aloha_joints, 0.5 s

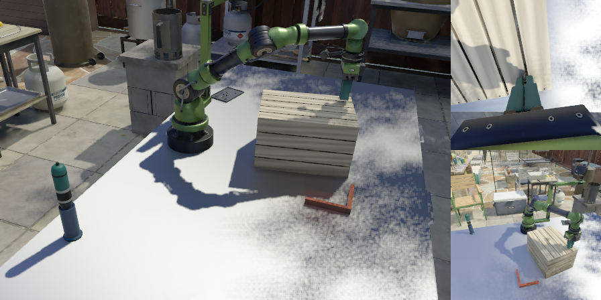R joints 8 49 57 57 -75 110 -10, 504 158 213, 0 0 -100, -19 98 0, 6. Camera 542 -1176 745, -28 81 -51, 94 34 3
[0.147, 0.858, 1.000, 1.001, -1.311, 1.921, -0.175, 0.06]

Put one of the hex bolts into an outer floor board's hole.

[0.156, 0.855, 1.003, 1.034, -1.295, 1.889, -0.075, 0.00]
